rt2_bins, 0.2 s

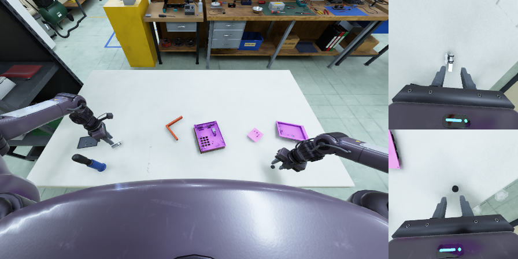R 300 -441 66, 0 6 -100, -63 -77 -5, 32. L 440 482 76, -12 -10 -99, -85 -50 15, 37. Base. Head 0 60. Camera 121 0 753, 50 0 -87, 0 -100 0

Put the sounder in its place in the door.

0 126 125 129 119 128 142 181 128 128 128 128 128 128 170 128 128 128 128 128
